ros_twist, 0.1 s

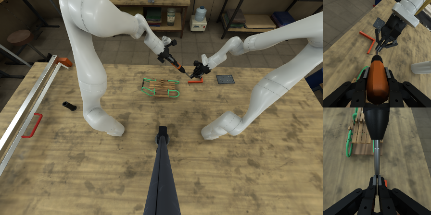R 478 -222 130, 0 56 -83, 100 0 0, 2. L 478 -70 250, -2 -69 -72, -84 -38 39, 33. Camera -101 2 803, 41 1 -91, 3 -100 0

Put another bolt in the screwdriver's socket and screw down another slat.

right_twist: {linear: {x: 0.000, y: 0.000, z: 0.000}, angular: {x: 0.00, y: 0.00, z: 0.00}}
right_gripper: {position: 0.006}
left_twist: {linear: {x: 0.000, y: 0.000, z: 0.000}, angular: {x: 0.00, y: 0.00, z: 0.00}}
left_gripper: {position: 0.023}
